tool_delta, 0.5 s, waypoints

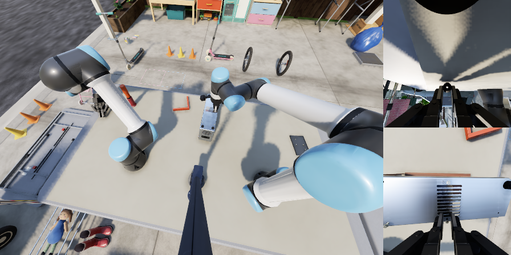R 154 650 500, 11 99 11, 20 -13 97, 14. L -700 818 575, 7 58 -81, 100 0 8, 15. Camera 846, 0 87 49, 100 0 0

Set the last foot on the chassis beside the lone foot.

R500500500500500500500 L491499500500529500485
